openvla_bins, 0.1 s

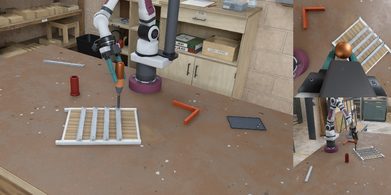R -113 -82 1293, 30 94 14, -66 31 -68, 37. Camera 690, 6 -89 -46

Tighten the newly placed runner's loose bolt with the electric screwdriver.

129 128 129 128 128 128 0
